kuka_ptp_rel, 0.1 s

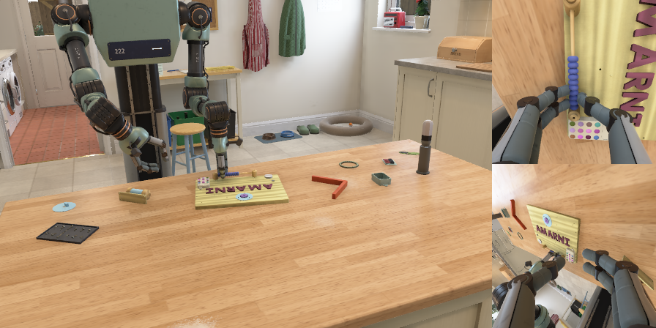R joints 37 -8 59 34 -105 104, 553 -29 176, -21 61 -77, -12 -79 -60, 25, tips 0 -22 146, 12 21 147, -12 21 147. L joints -5 -6 101 -8 -98 162, 385 219 41, -4 4 -100, 96 -29 -5, 7, tips 0 12 145, 12 -13 146, -12 -11 146. Torso joints 801. Base. Camera 1840 -184 617, -89 30 -34, 33 94 -4

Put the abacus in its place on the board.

R: GRIP(25.2)
L: PTP_REL {A1 -0.19, A2 -0.11, A3 -0.07, A4 -0.10, A5 0.26, A6 0.00}
L: GRIP(0.0)
